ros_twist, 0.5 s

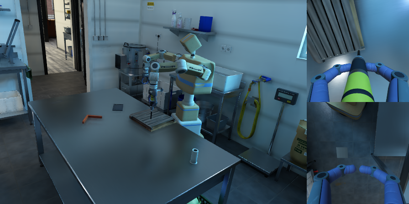R 339 -519 91, 1 1 -100, 94 35 1, 6, tips 0 -12 130, 0 11 130. L 506 396 211, 0 0 -100, -23 97 0, 24, tips 0 22 130, 0 -19 131. Base. Camera 977 1971 894, -27 -89 -37, -96 26 7

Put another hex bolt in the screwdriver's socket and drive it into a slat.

right_twist: {linear: {x: 0.001, y: 0.003, z: 0.001}, angular: {x: -0.01, y: 0.00, z: 0.00}}
right_gripper: {position: 0.006}
right_thumb: {thumb_x: 0.000, thumb_y: 0.000, thumb_z: 0.000}
right_index: {index_x: 0.000, index_y: 0.000, index_z: 0.000}
left_twist: {linear: {x: 0.000, y: 0.002, z: -0.003}, angular: {x: -0.01, y: 0.00, z: 0.00}}
left_gripper: {position: 0.010}
left_thumb: {thumb_x: 0.000, thumb_y: 0.000, thumb_z: 0.000}
left_index: {index_x: 0.000, index_y: 0.000, index_z: 0.000}
cmd_vel: {linear: {x: -0.053, y: 0.103}, angular: {z: -0.253}}
